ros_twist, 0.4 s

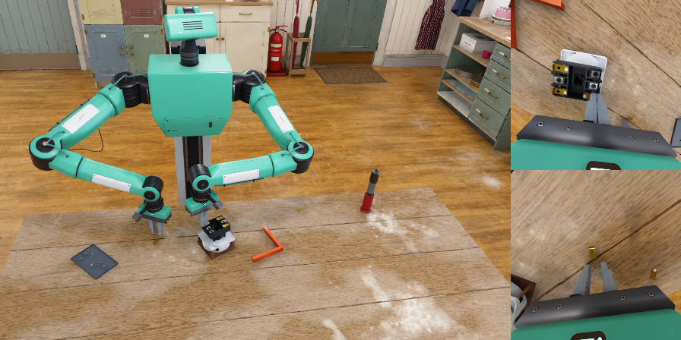R 453 -160 36, 0 0 -100, -45 -89 0, 20. L 519 14 124, -1 3 -100, 43 -90 -4, 0. Base. Camera 1636 -34 1166, -80 16 -58, 16 98 5

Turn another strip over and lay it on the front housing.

right_twist: {linear: {x: 0.000, y: 0.000, z: 0.000}, angular: {x: 0.00, y: 0.00, z: 0.00}}
right_gripper: {position: 0.020}
left_twist: {linear: {x: 0.000, y: 0.006, z: 0.000}, angular: {x: 0.00, y: 0.00, z: 0.00}}
left_gripper: {position: 0.000}
cmd_vel: {linear: {x: 0.000, y: 0.000}, angular: {z: 0.000}}
